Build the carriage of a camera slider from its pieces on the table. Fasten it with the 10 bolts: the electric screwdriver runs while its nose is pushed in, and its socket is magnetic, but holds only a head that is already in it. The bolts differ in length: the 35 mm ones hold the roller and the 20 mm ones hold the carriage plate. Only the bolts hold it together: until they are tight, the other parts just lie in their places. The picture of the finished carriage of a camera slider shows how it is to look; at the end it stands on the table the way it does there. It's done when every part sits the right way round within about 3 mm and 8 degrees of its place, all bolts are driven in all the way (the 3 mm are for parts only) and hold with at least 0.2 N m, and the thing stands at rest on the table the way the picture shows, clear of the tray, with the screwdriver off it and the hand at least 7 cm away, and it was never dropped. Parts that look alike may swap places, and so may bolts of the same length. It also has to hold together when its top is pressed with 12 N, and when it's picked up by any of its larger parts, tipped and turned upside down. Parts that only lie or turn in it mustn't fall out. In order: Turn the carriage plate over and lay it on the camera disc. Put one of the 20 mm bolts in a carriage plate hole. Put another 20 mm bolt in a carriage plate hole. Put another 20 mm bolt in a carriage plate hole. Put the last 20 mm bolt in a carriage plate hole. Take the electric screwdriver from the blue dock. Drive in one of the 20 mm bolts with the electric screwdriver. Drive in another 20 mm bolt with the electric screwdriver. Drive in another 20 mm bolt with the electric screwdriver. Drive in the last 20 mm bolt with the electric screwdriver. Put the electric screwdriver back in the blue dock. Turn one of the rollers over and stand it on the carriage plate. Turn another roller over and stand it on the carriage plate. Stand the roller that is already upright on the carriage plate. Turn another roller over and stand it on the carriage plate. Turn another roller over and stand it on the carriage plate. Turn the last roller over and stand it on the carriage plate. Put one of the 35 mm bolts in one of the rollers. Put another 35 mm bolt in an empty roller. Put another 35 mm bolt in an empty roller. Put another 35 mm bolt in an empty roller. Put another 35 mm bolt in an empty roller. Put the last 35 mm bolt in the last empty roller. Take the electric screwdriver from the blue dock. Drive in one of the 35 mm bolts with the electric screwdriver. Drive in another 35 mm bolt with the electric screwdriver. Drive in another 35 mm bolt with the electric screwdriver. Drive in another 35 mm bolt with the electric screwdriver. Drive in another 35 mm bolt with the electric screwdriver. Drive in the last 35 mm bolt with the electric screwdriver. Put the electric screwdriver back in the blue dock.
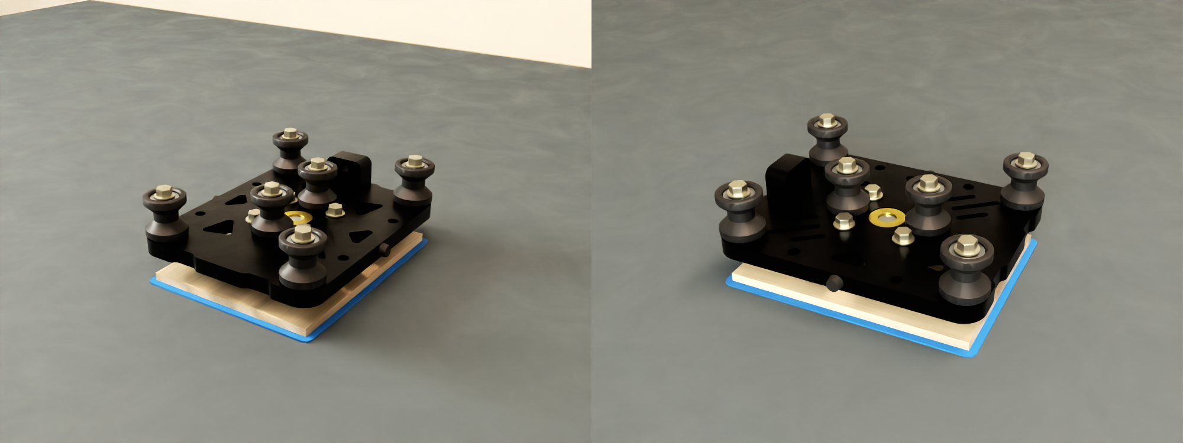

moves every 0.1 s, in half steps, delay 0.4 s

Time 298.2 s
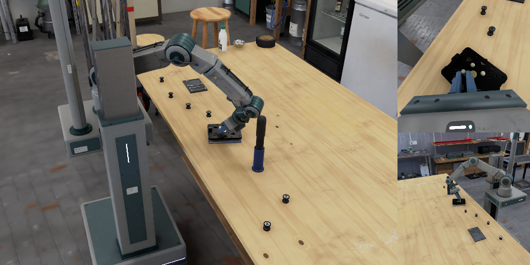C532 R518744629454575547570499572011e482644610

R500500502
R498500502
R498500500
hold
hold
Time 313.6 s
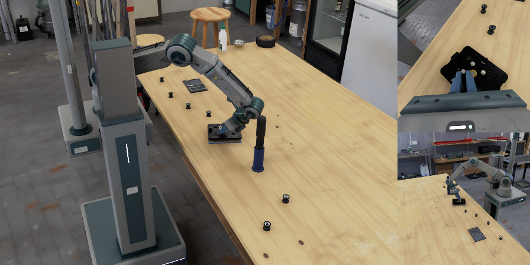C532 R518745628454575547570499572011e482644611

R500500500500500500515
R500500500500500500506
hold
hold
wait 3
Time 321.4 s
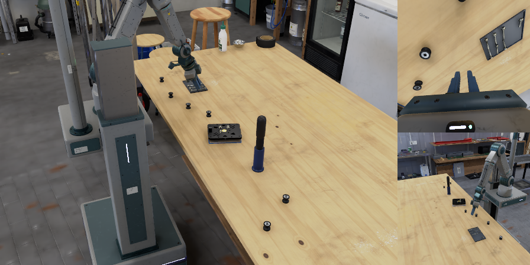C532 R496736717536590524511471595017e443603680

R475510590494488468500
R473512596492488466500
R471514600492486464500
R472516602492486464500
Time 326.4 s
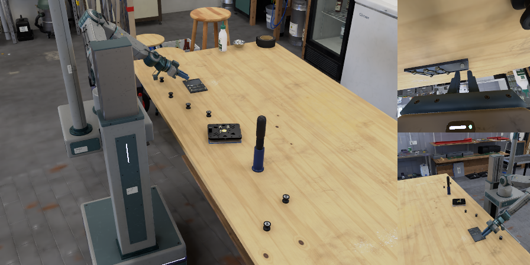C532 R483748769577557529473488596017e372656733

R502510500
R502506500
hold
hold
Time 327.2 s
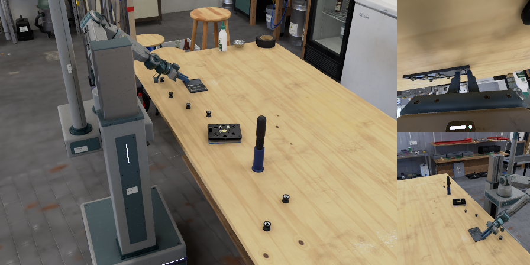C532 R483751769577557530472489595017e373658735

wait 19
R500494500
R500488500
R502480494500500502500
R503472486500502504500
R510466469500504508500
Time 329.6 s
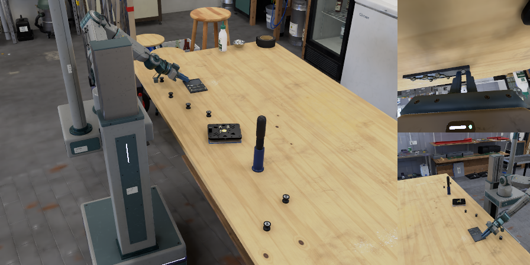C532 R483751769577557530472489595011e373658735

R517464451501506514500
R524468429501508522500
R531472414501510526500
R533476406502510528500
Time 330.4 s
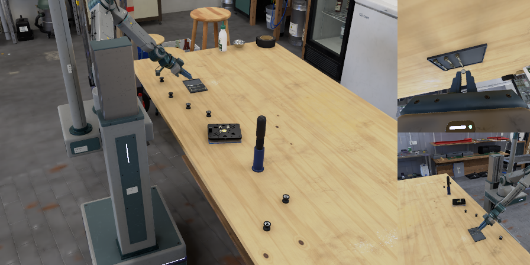C532 R487742756571565526478485596011e391633728

R533488402502512530500
R531490406502510528500
R529490414501510526500
R526492420501510524500
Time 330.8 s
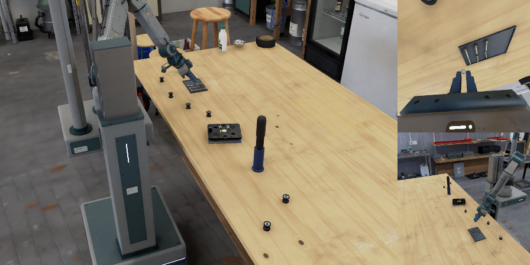C532 R494738733556580521492480598011e417614712

R526492422501510524500
R528492422501508524500
R529494416501510524500
R533496408501510526500e549508399
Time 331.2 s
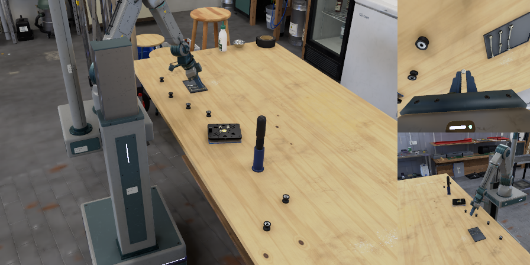C532 R500735714541589518503479598011e438604689

R535498402502512530500
R535498400502512530500
R535498400502512530500
R534500398502512530500
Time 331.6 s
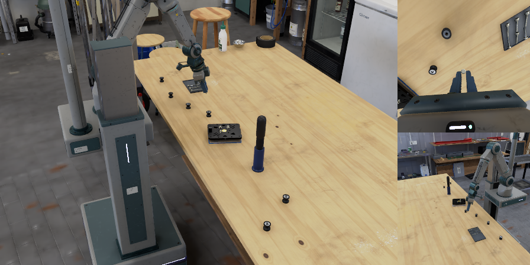C532 R505734698527595516513480597011e451602666

R534500398502512528500
R535502400502512528500
R535504402502512528500
R535510402500512530500
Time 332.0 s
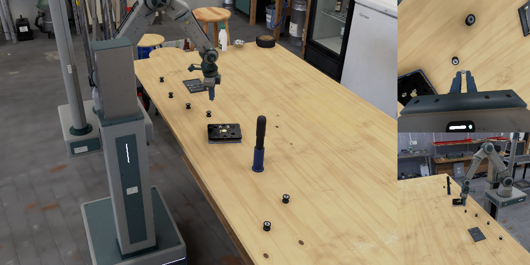C532 R512733677508598516525483595011e459606648

R535512400500512528500
R533512402500512528500
R529516410501510526500
R524522425501508522500
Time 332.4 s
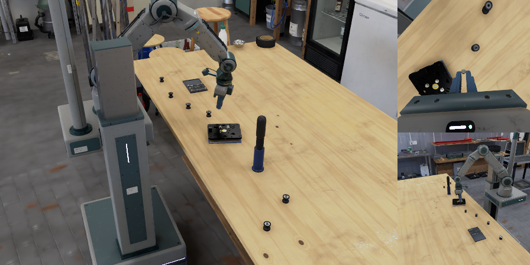C532 R519733657489598518536488592011e467613636

R517526445501506516500
R510528465501504510500
R505526482
R502520494
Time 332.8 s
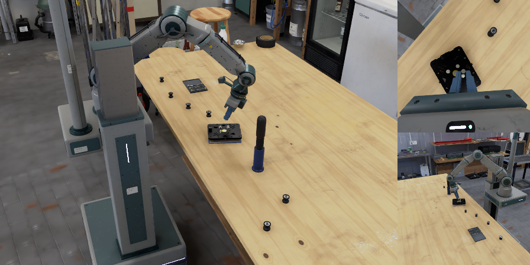C532 R525735637470593520546496589011e477626627

R500512500
hold
R500500500
hold
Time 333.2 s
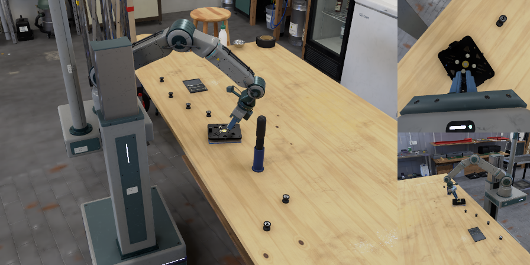C532 R527740628463590521549499587011e482635623

hold
hold
hold
hold
hold
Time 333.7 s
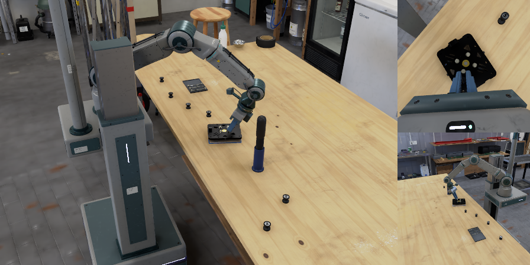C532 R528742628463591521549499587011e483636623

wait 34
R500502500
R500504500
hold
hold
hold
hold
hold
R498500500
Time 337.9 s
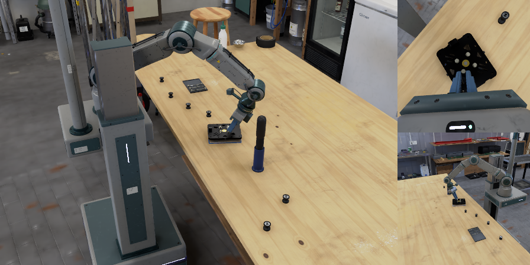C532 R528743628463591521549499587011e483637623

hold
R500500498
hold
R502502500
hold
R502500502
hold
R500500502
R498500502
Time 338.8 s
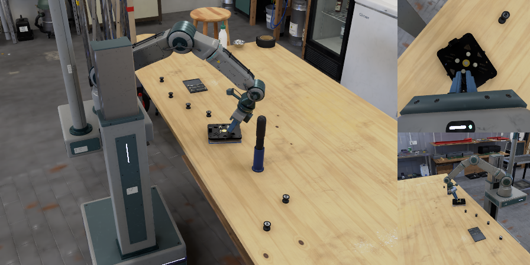C532 R528743628464591521549499587011e483637623

hold
R498500500
R500502498
hold
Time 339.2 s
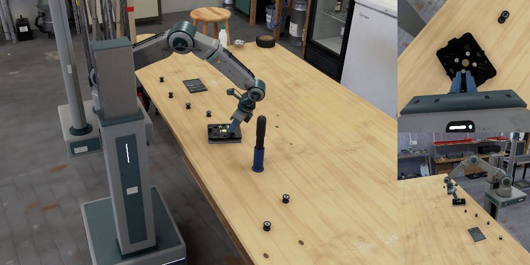C532 R528743628464591521549499587011e483637623

hold
hold
hold
hold
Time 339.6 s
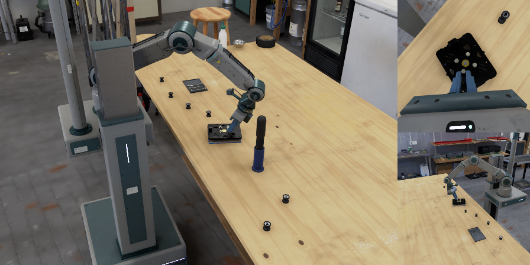C532 R528743628463591521549499587011e483637623

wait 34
R500498500
hold
R498498500
R498500500
hold
R500502500
hold
R498500500
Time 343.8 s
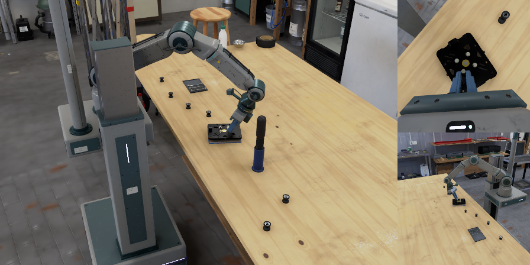C532 R528743628463591521549499587011e483637623

hold
hold
hold
R502502500
R504500500
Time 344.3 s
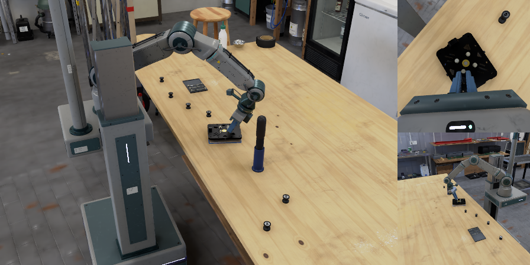C532 R527743628463591521549499587011e483637623

hold
R502500500
R498502498
hold
R498500500
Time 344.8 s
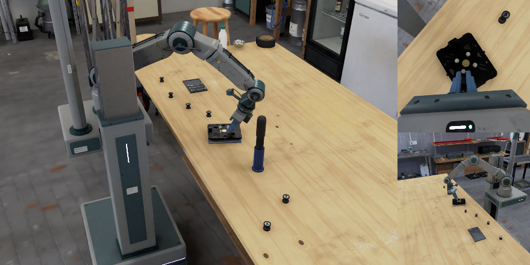C532 R528743628463591521549499587011e483637623

R498500500
hold
hold
R500500500
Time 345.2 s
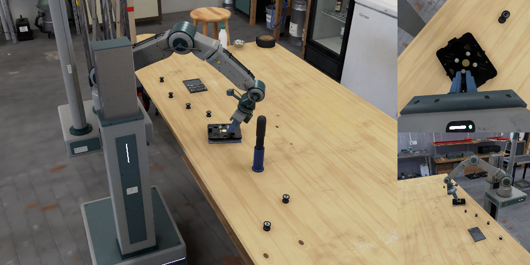C532 R528744628463591521549499587011e483637623

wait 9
R500502500
R500506500
R500510500
R500510500
R500508500
hold
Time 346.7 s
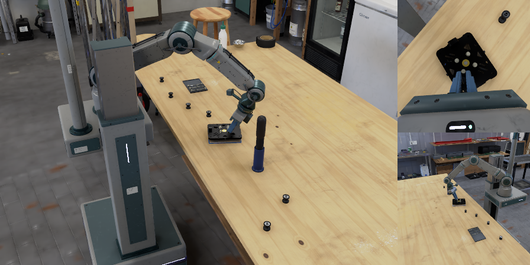C532 R528744628463591521549499587011e483637623

hold
hold
hold
hold
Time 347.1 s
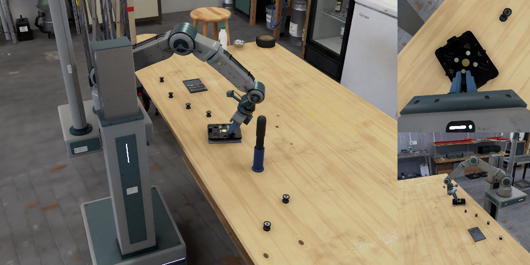C532 R528745628463591521549499587011e484638623

R500500500500500500514
R500500500500500500506
hold
hold
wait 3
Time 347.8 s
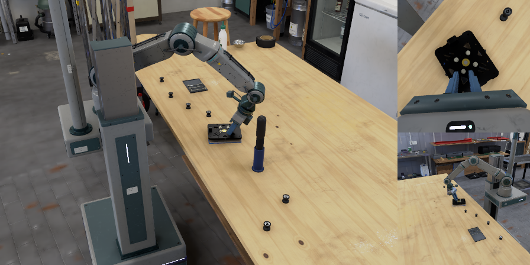C532 R528746628463591521549499587018e484638623

hold
hold
hold
hold
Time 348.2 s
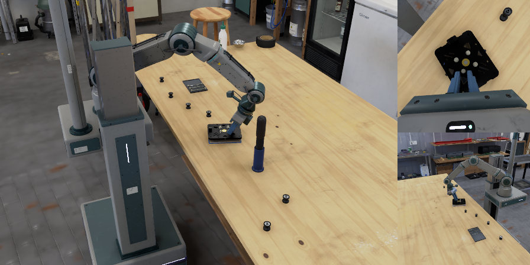C532 R528746628463591521549499587017e484638623

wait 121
R500498500
R498494500
R500486500
R502472494498502500500
R505460488496506498500
R511444475496512496500
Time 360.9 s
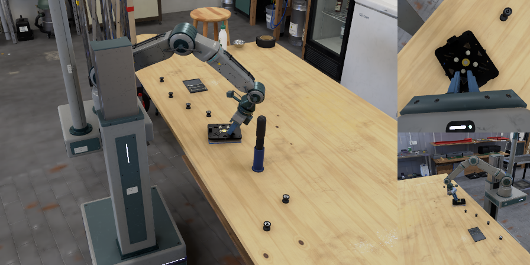C532 R528746628463591521549499587017e484638623

R516432463494516494508
R525424447489520491500
R529422438487526491515
R532424432487528489500
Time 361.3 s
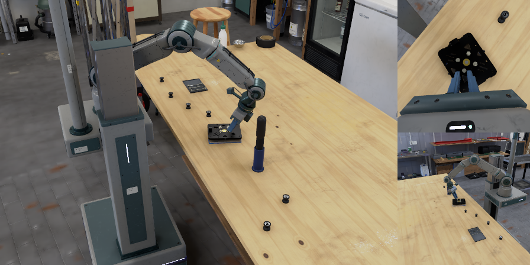C532 R528742627464591521549500587017e482635623

R534426428487530489511
R534428424485530489500
R532428424485532489503
R532432422483532487500
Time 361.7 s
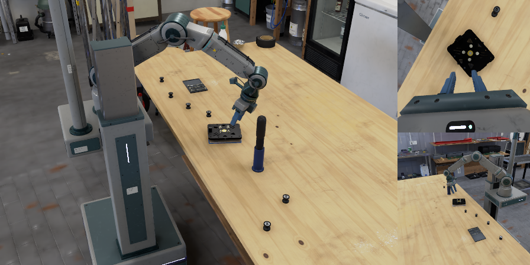C532 R532727619471594519560502580038e477628622

R534434420483532487500
R536438420485532487500
R536444420485532487500
R532458428485528489500
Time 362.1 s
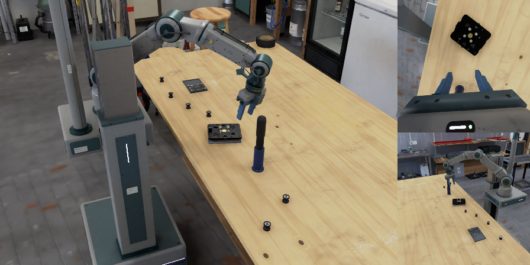C532 R539710602484598514578503562054e473624619

R527474440487524491500
R520492457492518492500
R512504471494514494500
R505512486
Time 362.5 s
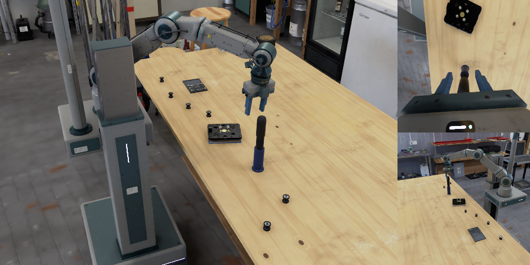C532 R546697586497600506591501542054e473625616

R504514496498502498500
R500510500
hold
hold
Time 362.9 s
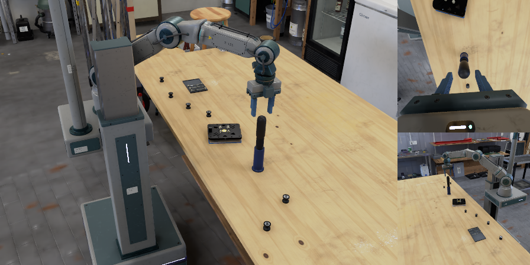C532 R551694576502600499596498528054e474629614

hold
hold
hold
hold
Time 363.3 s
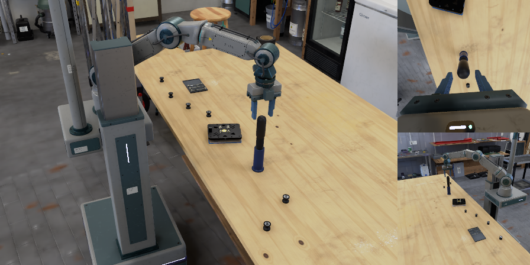C532 R551696576503600498596498527054e475629614

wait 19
R500506500
R500514500
R500526500
R500534500
R498544500
R498552498
R498552498
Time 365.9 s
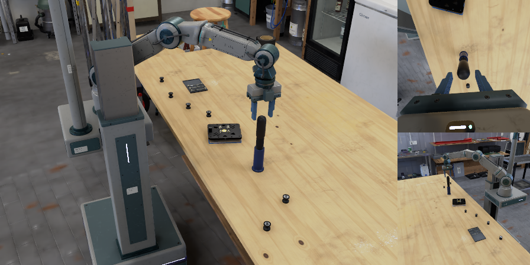C532 R551698576503600498596498528054e475629614

R500544498
R500532500
R500520500
R500510500
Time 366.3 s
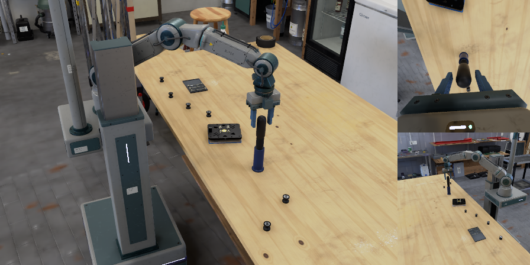C532 R551706576503600498596498528054e476631614

hold
hold
R500500502500500500460
R500500502500500500460
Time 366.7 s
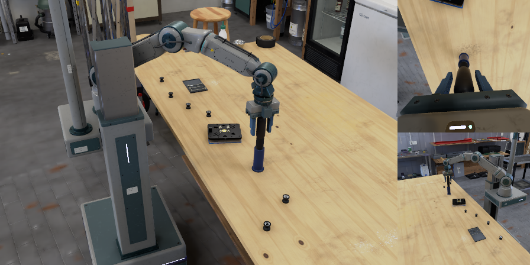C532 R551714575503600498596498528054e477633613

R500500500500500500460
R500500500500500500490
R500500500500500500490
R500500500500500500490
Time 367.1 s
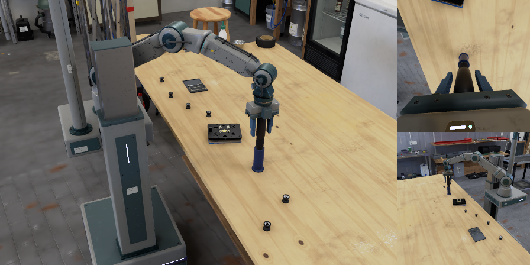C532 R551714575503600498596498528050e477633613

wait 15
R500494500
R500486500
R500470500
R500452500
R500436500
R500428500
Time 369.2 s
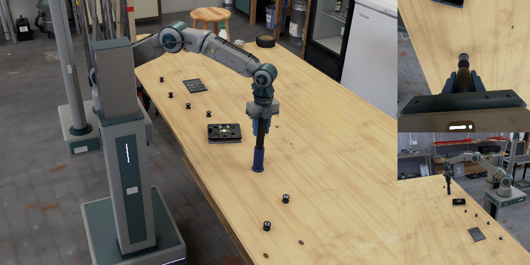C532 R551714576503600498596498528035e477633613

R500426502
R498430504
R491436515500506500500
R481446527500512500500
